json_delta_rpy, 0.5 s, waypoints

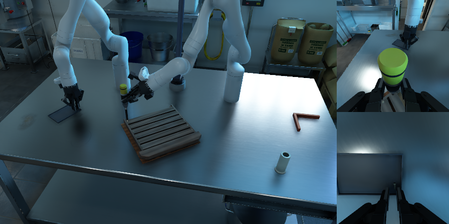R 339 -505 36, 0 0 -100, -89 46 0, 15. L 418 -173 183, 7 -81 -58, -100 -8 -1, 31. Camera 1415 218 914, -78 -15 -61, -19 98 0

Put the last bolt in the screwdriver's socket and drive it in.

{"right": {"position": {"x": -0.6, "y": -0.1, "z": -5.8}, "rotation": {"roll": 0.0, "pitch": -0.1, "yaw": 0.0}}, "left": {"position": {"x": -0.6, "y": -0.2, "z": -1.2}, "rotation": {"roll": 0.0, "pitch": 0.0, "yaw": -0.1}, "grip": 0.00}}
